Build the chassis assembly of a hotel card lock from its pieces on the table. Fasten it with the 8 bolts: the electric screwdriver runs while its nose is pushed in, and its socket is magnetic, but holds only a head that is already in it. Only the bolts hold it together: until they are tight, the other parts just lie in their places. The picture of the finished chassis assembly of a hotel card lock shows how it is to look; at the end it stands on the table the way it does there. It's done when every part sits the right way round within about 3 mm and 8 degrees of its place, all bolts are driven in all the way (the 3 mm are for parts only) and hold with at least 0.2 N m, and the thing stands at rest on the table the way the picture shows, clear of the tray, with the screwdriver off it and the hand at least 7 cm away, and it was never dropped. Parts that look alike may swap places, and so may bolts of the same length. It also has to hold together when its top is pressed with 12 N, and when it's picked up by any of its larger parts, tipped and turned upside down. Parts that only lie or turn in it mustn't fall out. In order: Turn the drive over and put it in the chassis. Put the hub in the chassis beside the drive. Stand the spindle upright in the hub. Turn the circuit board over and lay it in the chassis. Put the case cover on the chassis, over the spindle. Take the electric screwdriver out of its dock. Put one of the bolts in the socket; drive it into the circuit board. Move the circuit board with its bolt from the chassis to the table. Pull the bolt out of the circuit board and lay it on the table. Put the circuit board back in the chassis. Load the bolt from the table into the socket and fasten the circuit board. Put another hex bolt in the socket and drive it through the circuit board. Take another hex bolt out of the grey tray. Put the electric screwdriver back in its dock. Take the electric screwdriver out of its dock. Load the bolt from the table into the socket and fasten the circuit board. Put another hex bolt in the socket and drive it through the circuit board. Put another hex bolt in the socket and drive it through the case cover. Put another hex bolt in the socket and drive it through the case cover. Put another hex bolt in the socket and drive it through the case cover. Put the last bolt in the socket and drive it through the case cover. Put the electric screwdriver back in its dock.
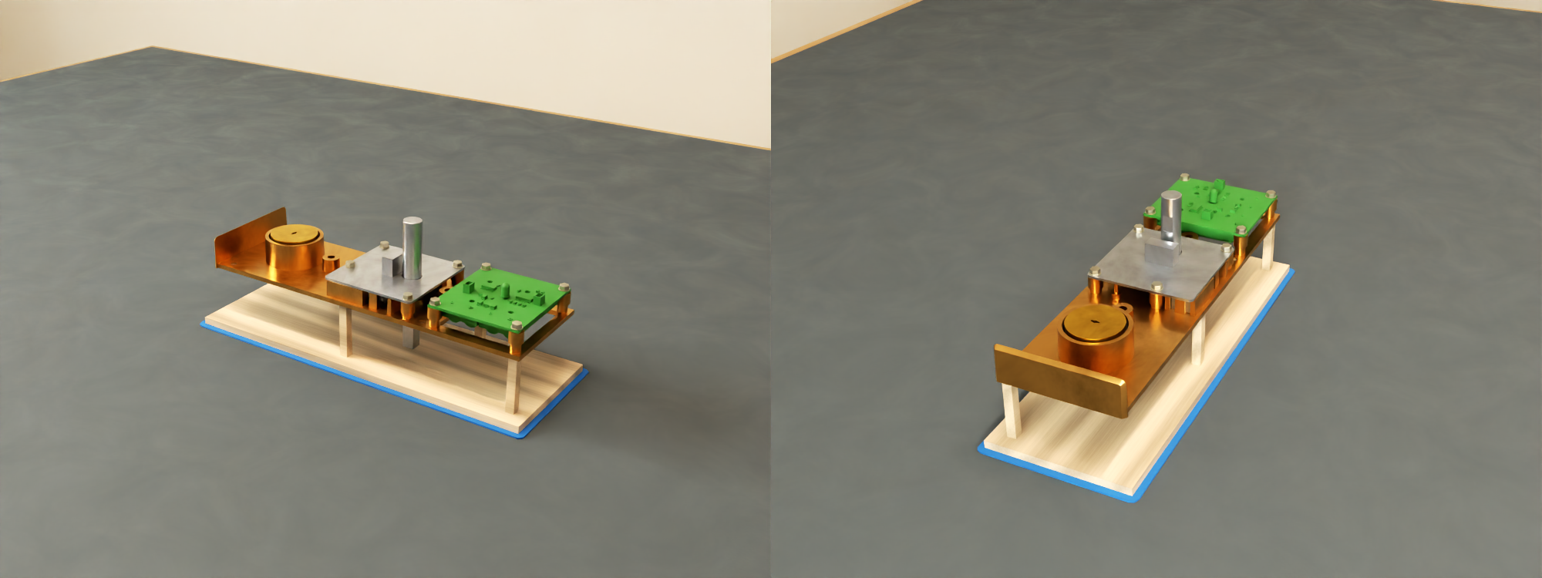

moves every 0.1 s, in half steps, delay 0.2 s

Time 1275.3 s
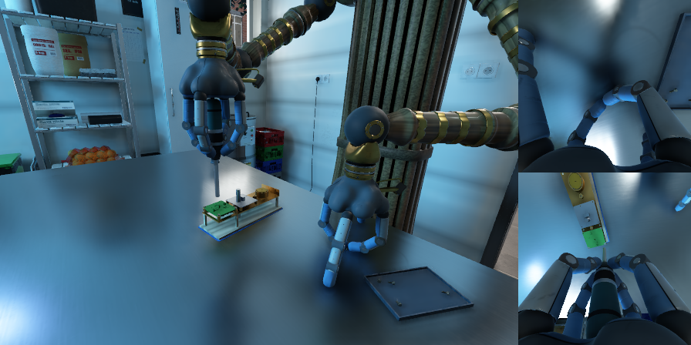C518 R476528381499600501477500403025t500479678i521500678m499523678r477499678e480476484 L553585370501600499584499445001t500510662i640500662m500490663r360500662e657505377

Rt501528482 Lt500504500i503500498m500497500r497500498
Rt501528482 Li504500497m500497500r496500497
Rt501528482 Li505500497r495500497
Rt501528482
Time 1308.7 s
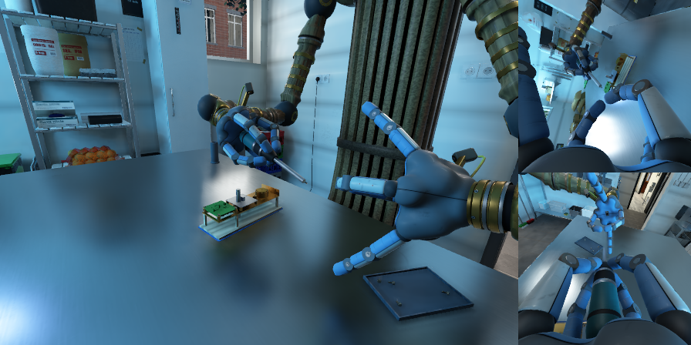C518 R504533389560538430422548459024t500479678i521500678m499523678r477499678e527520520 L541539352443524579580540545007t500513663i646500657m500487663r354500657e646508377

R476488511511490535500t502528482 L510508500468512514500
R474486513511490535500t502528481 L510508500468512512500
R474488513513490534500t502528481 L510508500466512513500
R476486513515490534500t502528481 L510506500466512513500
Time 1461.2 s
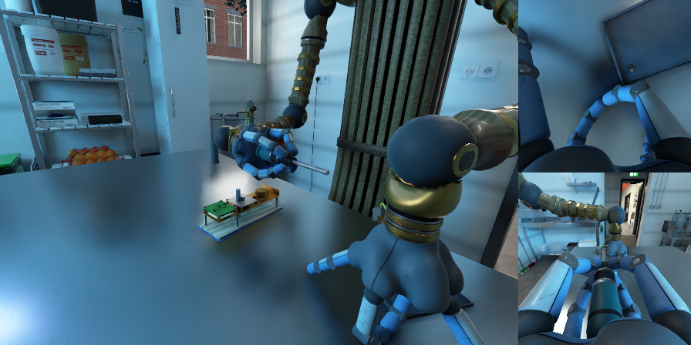C518 R515535383559501419442570459024t500479678i520501678m498523678r477499678e539523521 L547585317501600501582499557000t500509663i643500660m500490663r356500660e642493358

Li494500505r504500503
Lr504500503
hold
Li499500500
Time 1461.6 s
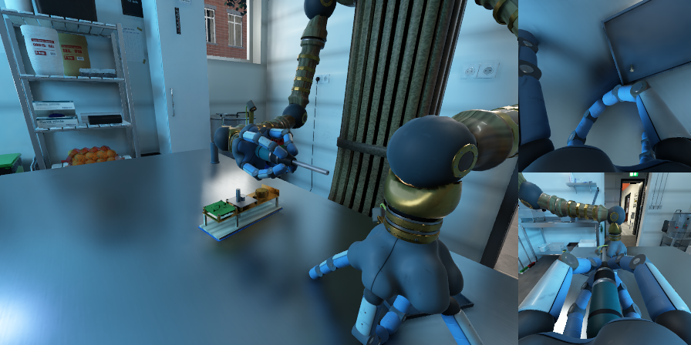C518 R515535383559501419442570459024t500479678i520501678m498523678r477499678e539523521 L547585317501600501582499557000t500509663i637500665m500490663r363500665e642493358

hold
Li499500501
Rr539501472 Li499500501
hold
hold
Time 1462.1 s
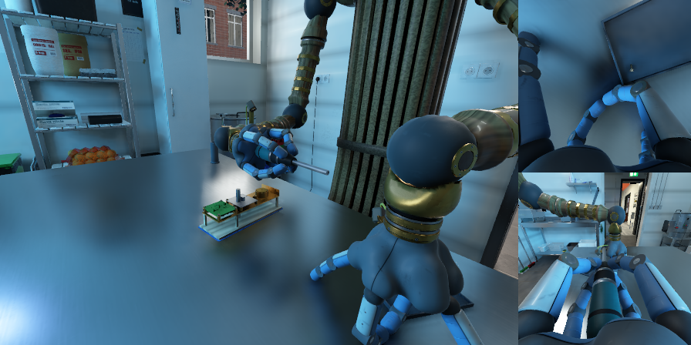C518 R515535383559501419442570459024t500479678i520501678m498523678r477499678e539523521 L547585317501600501582499557000t500509663i636500666m500490663r364500665e642493358

hold
L500496502
R500496502 L500490502e498492492
R500494502 L501478504
R501494504 L501464504500500502500m500501499
Rm501460470 L501450506503500504500
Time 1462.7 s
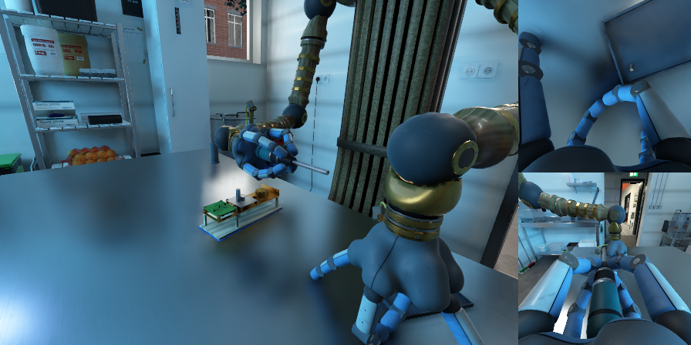C518 R515535383559501419442570459024t500479678i520501678m498523678r477499678e539523521 L547583317501600501582499557000t500509663i635500667m500490663r365500666e642492357

R499494504 L500434508507500505500m500502499
R498494502498500500500 L498424513512500508500e514482487
R500496502 L497420517519500513500
L496422519524500518500
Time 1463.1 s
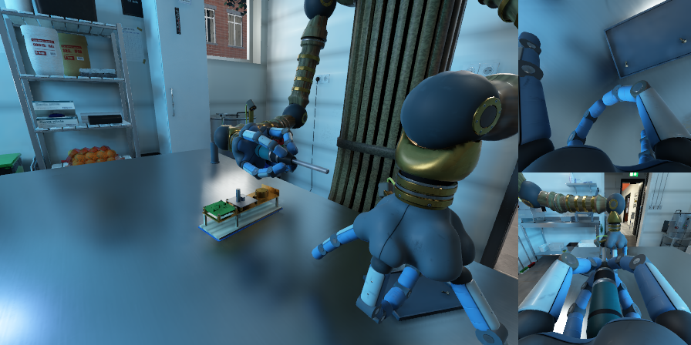C518 R515534383559501419442570458024t500479678i520501678m498523678r477499678e539523521 L547569319497600505582500557000t500509663i635500667m500490663r366500667e647490355

L494432524528500519500t500498499
L495446525530500521500
L495466525530498521500e508508509
L495482527530498521500
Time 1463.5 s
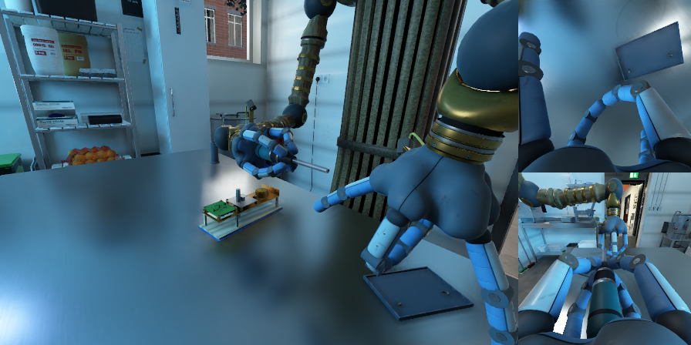C518 R515534383559500419442570458024t500479678i520501678m498523678r477499678e539523521 L546554324483595524582500557000t500509663i635500667m500490663r366500667e651490356

L495492527531500523500
L495496527529500523500
L495496527529500523500
L493494528531500523500
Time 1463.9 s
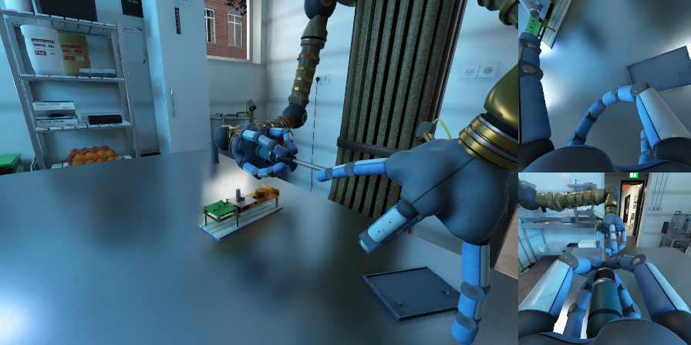C518 R515534383559501419442570458024t500479678i520501678m498523678r477499678e539523521 L544552330468584544582500558000t500509663i635500667m500490663r366500667e652494361

L493492528530498521500
L493490528529498521500e488512512
L493486528529500521500
L495480527529500521500
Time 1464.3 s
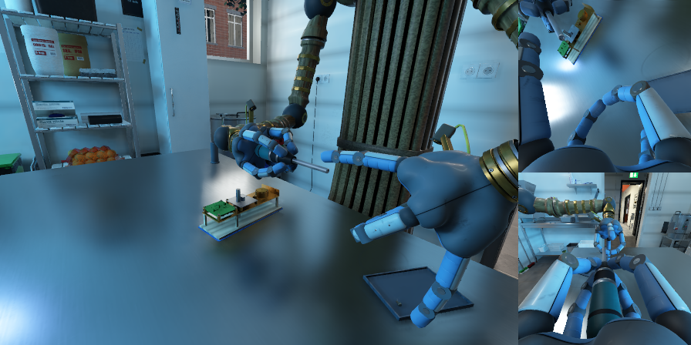C518 R515534383559501419442570458024t500479678i520501678m498523678r477499678e539523521 L542550336455565561581501559000t500509663i635500667m500490663r366500667e650499365

L496478529529500523500
L496474529529500523500
L494472530530500521500
L492472530530500521500
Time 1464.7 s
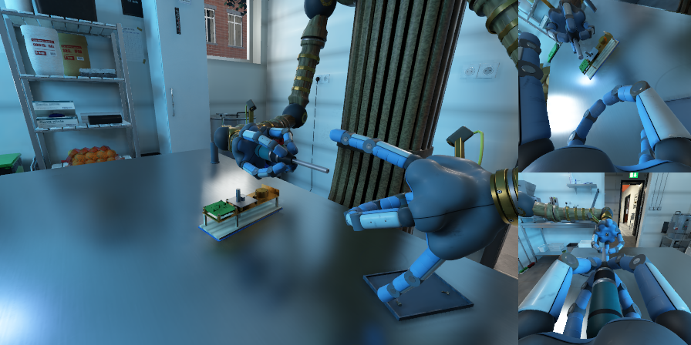C518 R515534383559501419442570458024t500479678i520501678m498523678r477499678e539523521 L541544342446542573581501559000t500509663i635500667m500490663r366500667e647502369

L494472530530500521500
L493472528529500521500
L495474525524500520500e485508509
L494478524521500514500
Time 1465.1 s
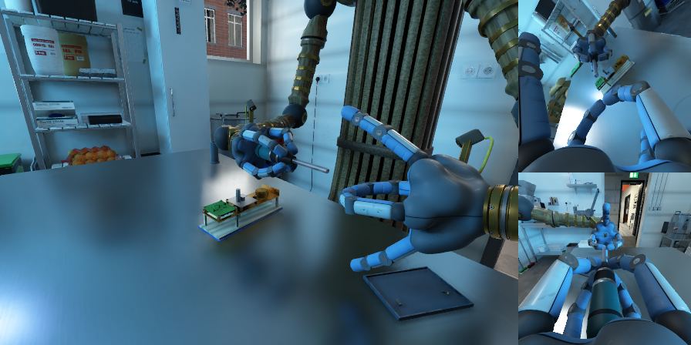C518 R515534383559501419442570458024t500479678i520501678m498523678r477499678e539523521 L539538347441515580581500559000t500509663i635500667m500490663r366500667e643506374

L497484517516500509500
L498490513509500506500
Ri462500472
L501498504500500502500
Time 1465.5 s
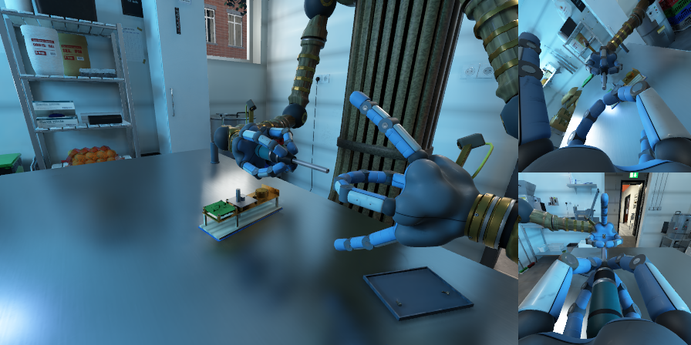C518 R515534383559501419442570458024t500479678i520501678m498523678r477499678e539523521 L538534351441501580581500559000t500509663i635500667m500490663r366500667e641508376

Rm502460470
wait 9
Ri462499472
hold
hold
hold
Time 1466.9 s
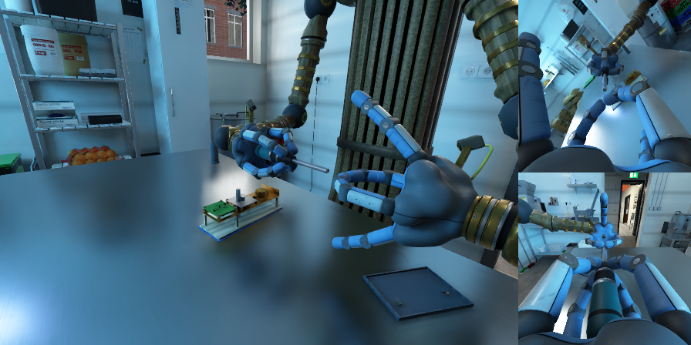C518 R515534383559500419442570458024t500479678i520501678m498523678r477499678e539523521 L538534351441500581581500559000t500509663i635500667m500490663r366500667e641508376

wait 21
Lm499502499
hold
hold
Lm500502498
hold
hold
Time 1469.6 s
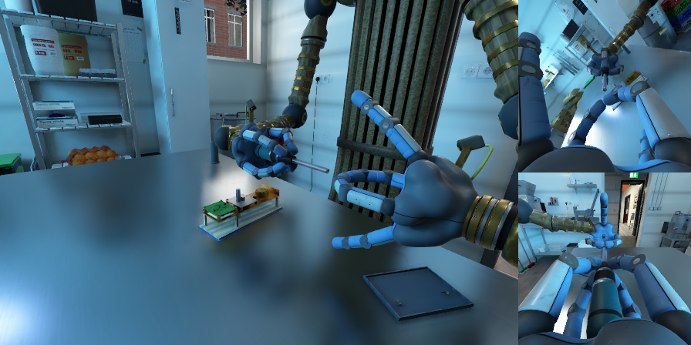C518 R515534383559500419442570458024t500479678i520501678m498523678r477499678e539523521 L538534351441500581581500559000t500509663i635500667m500489663r366500667e641508376

hold
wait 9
Lm501502499
L499496506t500497497m501505497
L491498516t500494495i497500501m500510494r502500502
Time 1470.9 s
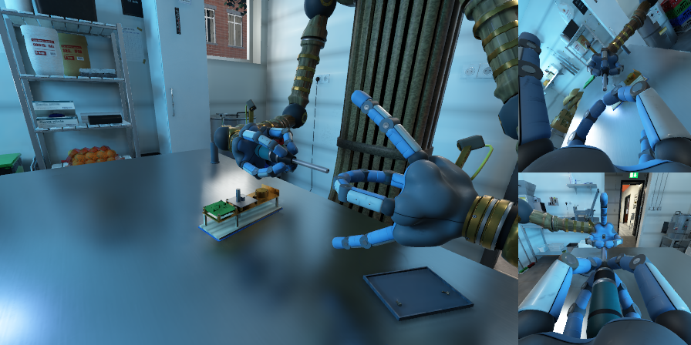C518 R515534383559500419442570458024t500479678i520501678m498523678r477499678e539523521 L538534351441500581581500559000t500509663i635500667m500489663r366500667e641508376

L485498525t500490492i495500503m500515489r507500504
L481498530t500490491i492500505m500516487r508500505
L483498528t500489491i492500505m500517487r508500505
L488498521i492500505r508500505
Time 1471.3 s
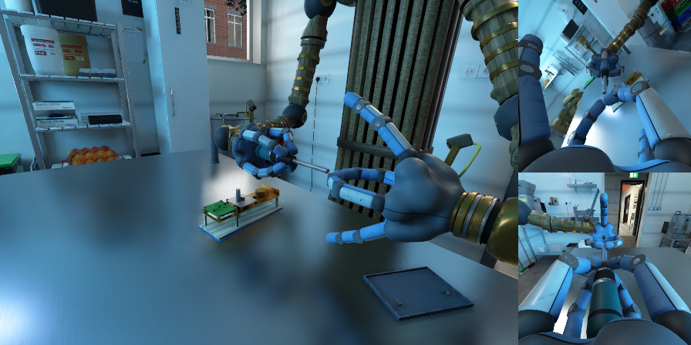C518 R515534383559500419442570458024t500479678i520501678m498523678r477499678e539523521 L535534355441500581581500559000t500509662i630500669m501490663r372500670e640509379

L491498516i491500505m498516487r508500504
L492498514i493500504
L492498514i495500502r504500502
L491498516i497500501r504500501
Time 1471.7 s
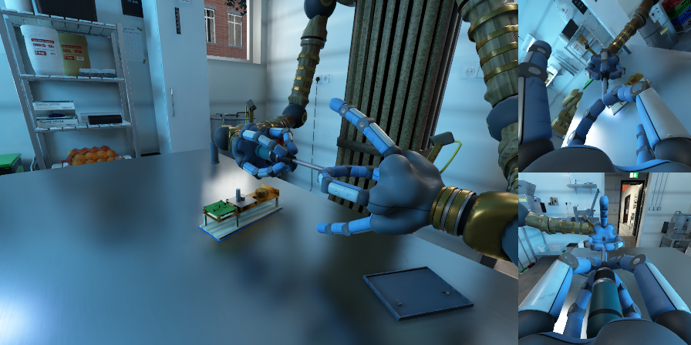C518 R515534383559501419442570458024t500479678i520501678m498523678r477499678e539523521 L533534358441500580580500559000t500508662i620500676m501490663r381500675e640511381

L491498518i498500501r503500501
L491498518
hold
L496500509i499500500
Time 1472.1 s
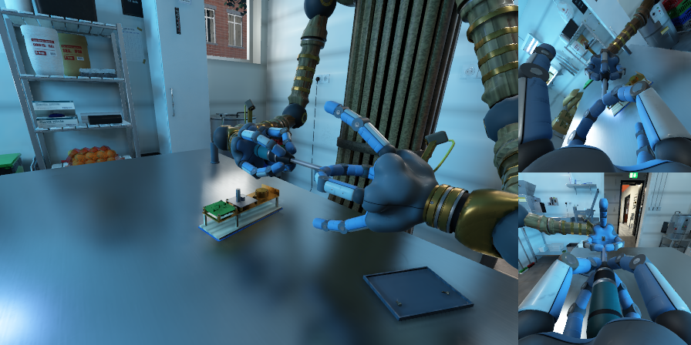C518 R514534383559500419442570458024t500479678i520501678m498523678r477499678e539523521 L532534360440500580580500560000t500509662i617500677m500490663r384500677e639512382

L499500506m502516488
Ri462500472 L504498501t500491493m504514490
L506496497t500492494m505513491
L504496499
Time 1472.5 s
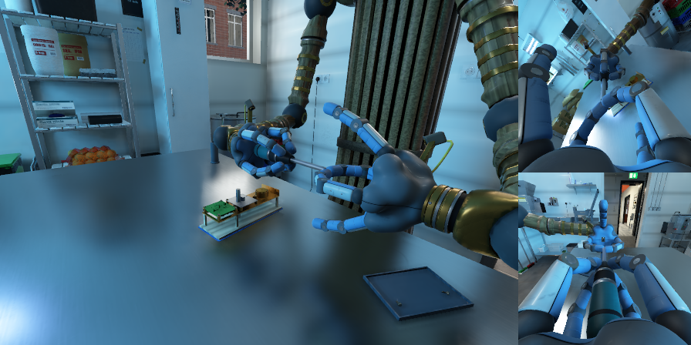C518 R514534383559500419442570458024t500479678i520501678m499523678r477499678e539523521 L532534359441500580580500559000t500506660i615500677m497493660r384500677e639511382

hold
Rm501460470
Lm506512490
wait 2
Lt499491493
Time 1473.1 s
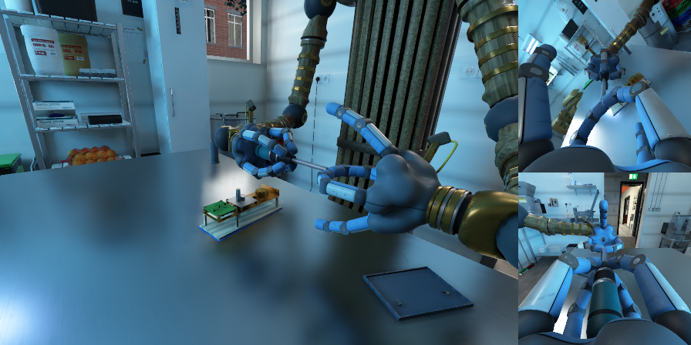C518 R515534383559500419442570458024t500479678i520501678m499523678r477499678e539523521 L533534359441500581581500559000t500507661i615500677m497493661r384500677e639511382

Lt499491493
Lt499491493m507512490
L496498509t499491493e500496492
L492498514t499491493
L491498516t499491493
L491498516t499491493
L492498514t499491493
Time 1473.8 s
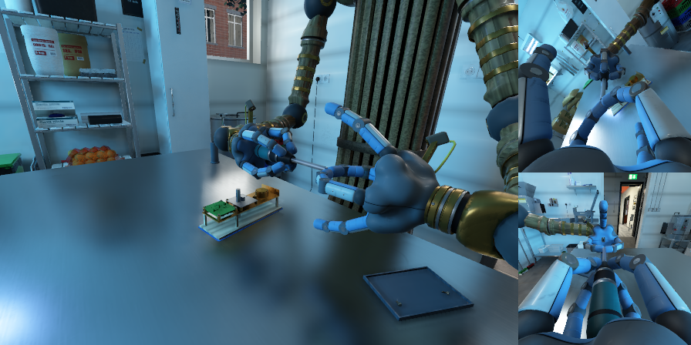C518 R514534383559499419442570458024t500479678i520501678m499523678r477499678e539523521 L532534359440500580580500560000t500506661i615500677m497493661r384500677e640511382

Lt499491494m507513491
L496496511t499491494
L496494511t500492494m502514489
Rr538500472
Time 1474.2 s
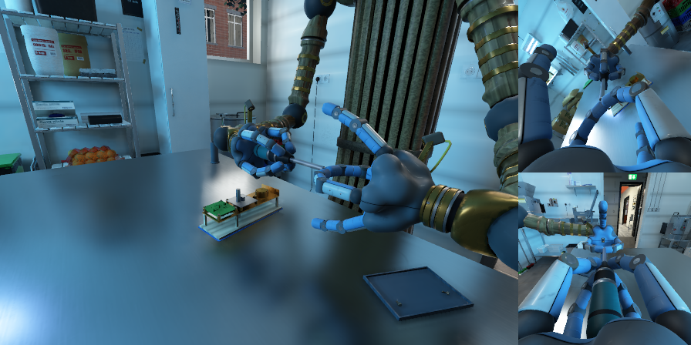C518 R514534383559499419442570458024t500479678i521501678m499523678r477499678e539523521 L531534360440500580580500560000t500506661i615500677m498493661r384500677e640511382

Rt501528482 L496494509t500492494
Rt501528482m500460470 L497496507
Rt501528482 L499498504
Rt501528482 L502498502
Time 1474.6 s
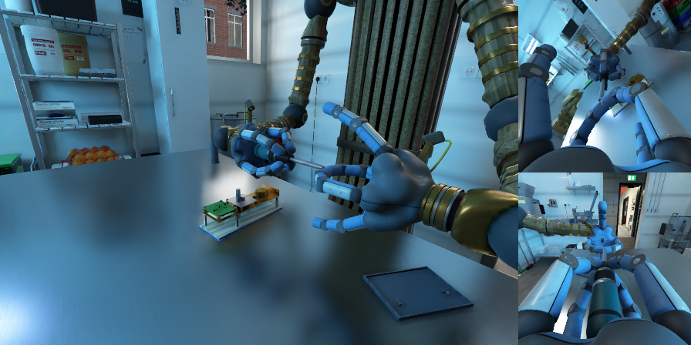C518 R514534383558499419442570458024t500479678i521501678m499522678r477499678e539523521 L531534360440500580580500560000t500505660i615500677m497494660r384500677e640511382

Rt501528482 L506496497
Rt501528482 L504496497
Rt501528482
Rt501528482
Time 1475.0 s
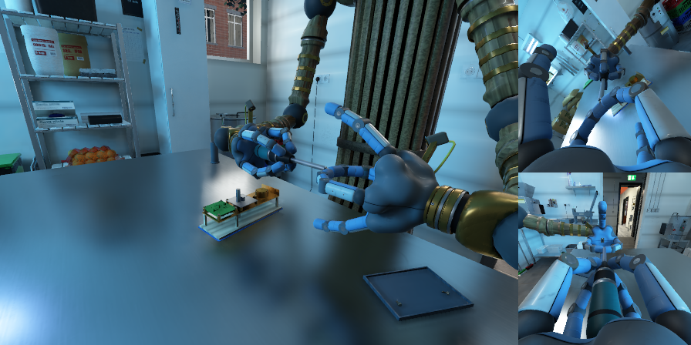C518 R514534383558499419442570458024t500479678i521501678m499523678r477499678e539523521 L532534359441500580580500559000t500505660i615500677m497494660r384500677e640511381

Rt501528482
Rt501528482
Rt501528482
Rt501528482
Rt501528482
Rt501528482
Rt501528482
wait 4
Rm500460469
hold
hold
hold
Rt501528481
Rt501528481
Rt501528481
Rt501528481
Rt501528481i462500471
Rt501528482 Lt500495496i505500498m503509492r496500498
Rt501528482 Lt500502499i516500492m503500497r485500492
Rt501528481 Lt500509502i522500487m503491502r478500487
Rt501528481 Lt500510502i520500487m503489503r481500489
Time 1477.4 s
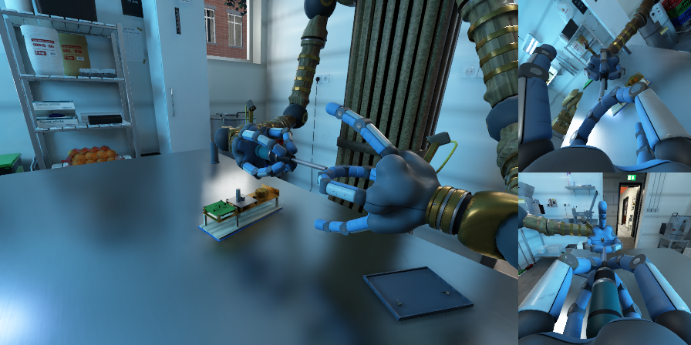C518 R515534383558499419442570458024t500479678i521501678m499523678r477498678e539523521 L532534359441500581581500559000t500506660i618500676m497494660r382500676e640511381

Rt501528481r538501472 Lt500508503i515500489m504489504r486500490
Rt501528482 Lt500506503i510500492m502493503r490500492
Rt501528482 Lt500502501m500498501
R499496504502500502500t501528482 Lr495500496
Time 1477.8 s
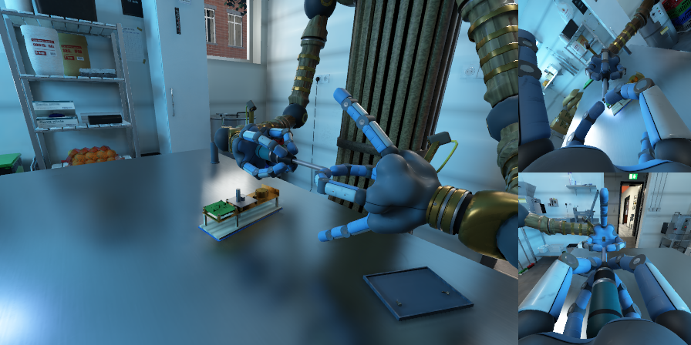C518 R515534383559500419442570458024t500479678i520501678m498523678r477498678e539523521 L532534359441500581581500559013t500516663i643500661m500483663r359500662e640511381

Rt501528482 L504498499t500499499r496500496
Rt501528482 L507498497m500501500r498500498
R499496504t501528482 L512498489
R497496507t501528482 L515498483498500500500t500499500m500502499
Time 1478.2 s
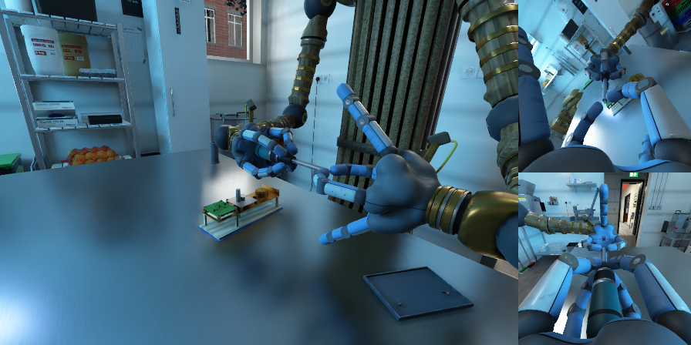C518 R515534383559501419442570459024t500479678i520501678m498523678r477498678e539523521 L533534358441500580580500559015t500517663i646500658m500482663r355500658e640511381

R494496511501498506500t501528482i462499472 L519500482493502503500t500495500m500506499
R491494516502496512500t501528482 L523502481487502505500
R489492518505496517500t501528482 L524504485479502508500t500495500m500505500
R489492518509494525500t501528482 L521506492474504511500t500495500m500505500
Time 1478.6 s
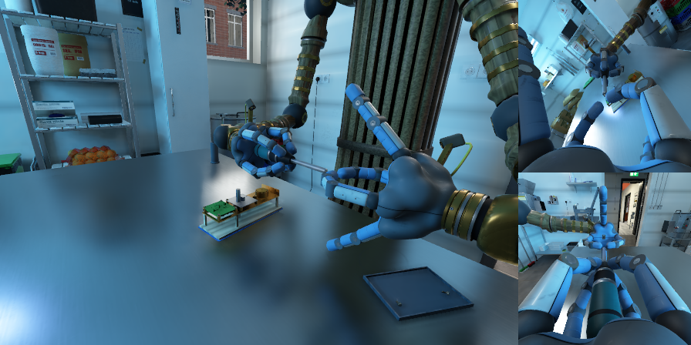C518 R514534384560503420440569458024t500479678i520501678m498523678r477498678e539523521 L536534354441502581581504559008t500514663i646500658m500486663r354500658e641509378

R489490518512492530500t501528482 L518508497470504514500t500495500m500505500e514492489
R487488517512492532500t501528482 L518508497466504515500t500501500m500499500
R489488514513492534500t501528482 L520508496466504513500t500505500m500495500
R491488514513490534500t501528482 L520508498466506513500
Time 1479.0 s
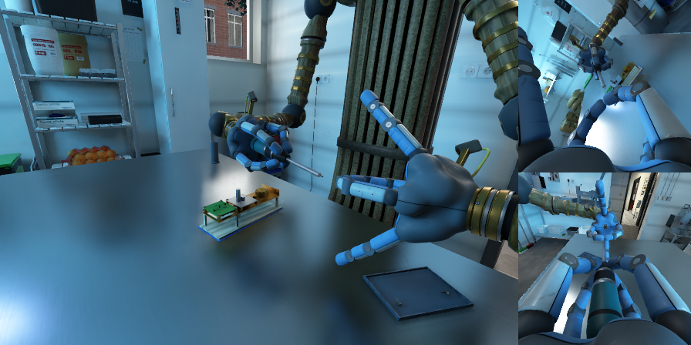C518 R511534388561521423430559460024t500479678i520501678m498523678r477498678e536522522 L541537352442513580581523554000t500508663i646500658m500491663r354500658e645508378

R491488514513490534500t501528482 L520508498466508513500m500497500
R491488514513492536500t501528482 L518508497468508512500
R491490516513492536500t501528482 L518508497468510512500
R491488516513490534500t501528482 L520508498468512512500
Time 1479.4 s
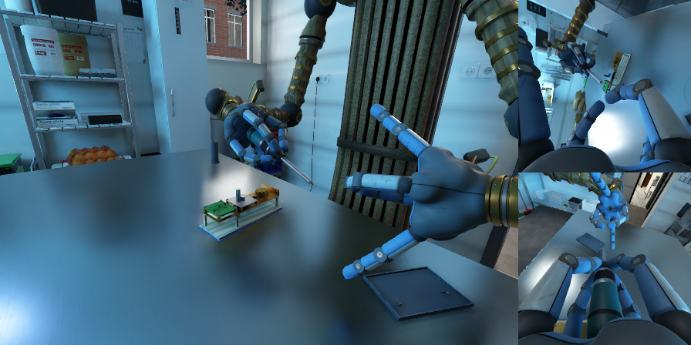C518 R509532391557543431419543460024t500479678i520501678m498523678r477498678e532521521 L545539350444528578579544542007t500513663i646500658m500486663r354500658e648509379

R491488516513490534500t501528482r539502472 L518508499468512512500
R492490514513490534500t501528482 L518508499468512512500e516496497
R492490514514488532500t501528482 L520508498468514512500
R493488516516486529500t501528482e449482490 L520508498467514510500
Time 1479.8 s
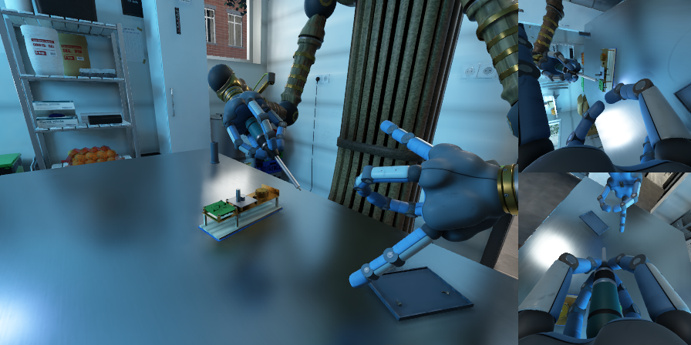C518 R506531394547564439413524457024t500479678i520501678m498523678r477498678e527520519 L549542349446541574576560522008t500514663i646500658m500486663r354500658e651509380

R493488516518482527500t501528482 L518508499467516510500
R491490514519480527500t501528482 L516508499469518510500
R490490512519480525500t501528482 L516508497471518510500
R492490514519480525500t501528482 L518508497469518510500
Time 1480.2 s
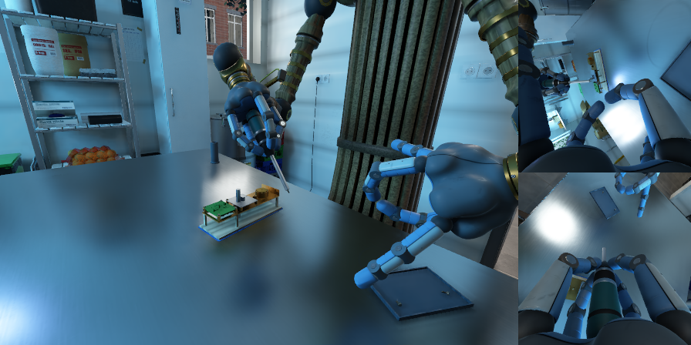C518 R504530397538580453415510449024t500479678i520501678m498522678r477498678e516516516 L553545348450553568571570497008t500514663i646500658m500486663r354500658e654509381

R492490514521480524500t501528482 L520508498469520508500
R494490513521478524500t501528482m501460470 L518508499471520508500
R492490514519480527500t501528482 L518508497471520508500e517492495
R492490514519480525500t501528482e437454478 L518506499471522508500
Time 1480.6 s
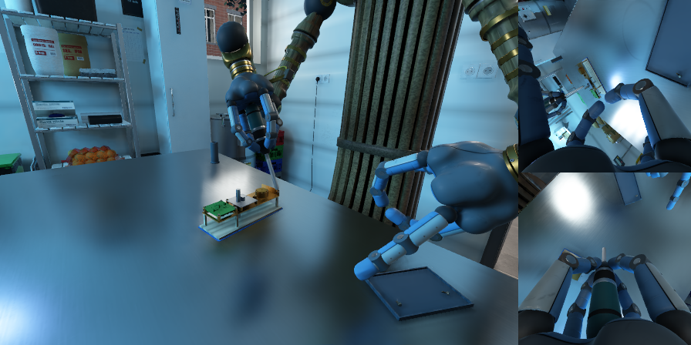C518 R502529400527592471422503438024t500479678i520501678m498522678r477498678e506509511 L557548347455565562564571471008t500514663i646500658m500486663r354500658e657508382

R492490514519480525500t501528482e417440484 L520504498473522507500
R491492514519480525500t501528482e413432482 L518502499473524505500
R494500511518482521500t501528482e427436482 L518502499473524505500
R494506511515486515500t501528482e444444484 L518502499474524505500
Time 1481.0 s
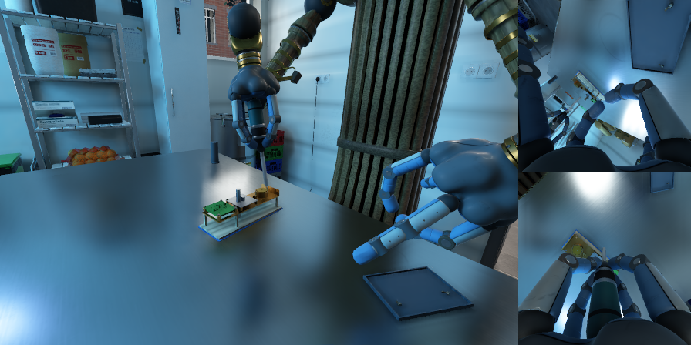C518 R500528402511599489433499426024t500479678i520501678m498522678r477498678e490498507 L562550345460575554552566447008t500514663i646500658m500486663r354500658e662507382

R496512509510490510500t501528482e462460491 L518502499474526503500
R499516506505494507500t501528482e477476496 L518500499474526503500
R501516504t501528482e484484501 L518500499476526503500
R499510504t501528482e486486503 L518500499476526503500
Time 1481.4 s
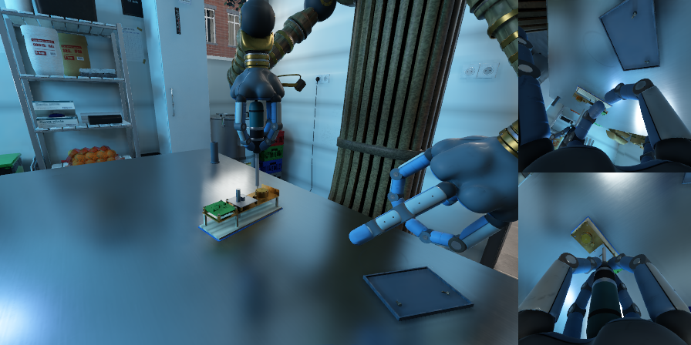C518 R498531404500600499440499420024t500479678i520501678m498522678r477498678e482489505 L566551344467583545537555425008t500514663i646500658m500486663r354500658e666505381

R499504504t501528482 L518500499476528501500
Rt501528482 L518500499478530500500
Rt501528482 L518500499480530500500
R502496502t501528482 L518500497477528498500
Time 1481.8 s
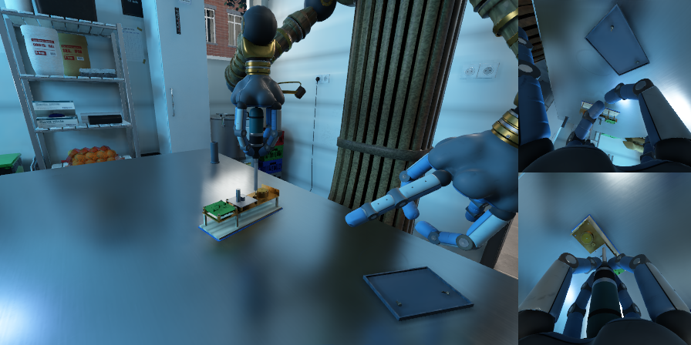C518 R498534405499600500441499420024t500479678i520501678m498522678r477498678e480488506 L570552343474590535519540410008t500514663i646500658m500486663r354500658e671502380

Rt501528482 L516500499477528498500e528464468
Rt501528482m502460470 L518502499479530498500e536450456
Rt501528482i462498472 L520508498481530498500
Rt501528482 L518514499481530496500
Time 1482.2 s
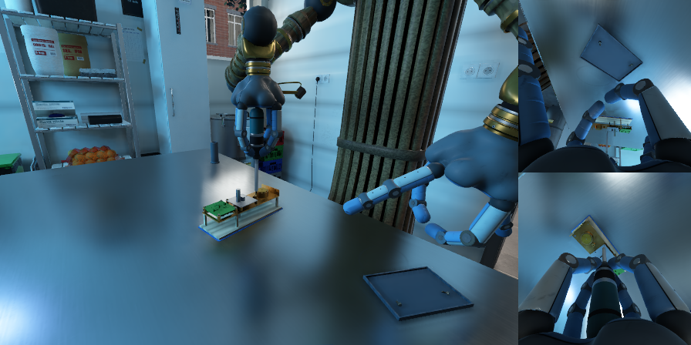C518 R498534404499600500441499420024t500479678i520501678m498522678r477498678e480488505 L574553341482595524498524403008t500514663i646500658m500486663r354500658e677495374

Rt501528481 L516520499483530495500
Rt501528481 L516524499482532493500
Rt501528481 L518526499482532493500
Rt501528481 L518528499482530493500
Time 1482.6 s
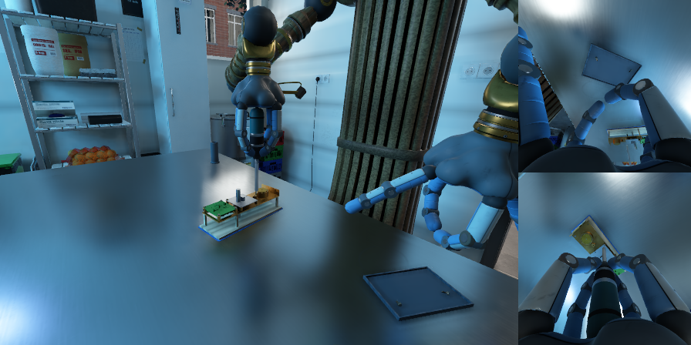C518 R498534404499600500441499420024t500479678i520501678m498522678r477499678e480488505 L578557340490598514475511404008t500514663i646500658m500486663r354500658e680490370

Rt501528481 L516530499484528493500
Rt501528481 L515534501487524494500
Rt501528481 L511544502489518496500
Rt501528481 L506552501493512497500
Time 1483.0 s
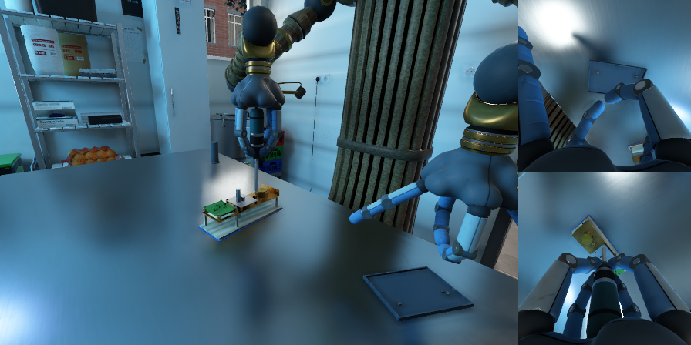C518 R498534404499600499441499420024t500479678i520501678m498522678r477499678e480488505 L582564338497600503454502411008t500514663i646500658m500486663r354500658e682486367

Rt501528481i462499471 L504550501
Rt501528481 L502546502
Rt501528481 L500536502498500500500
Rt501528481 L501522504
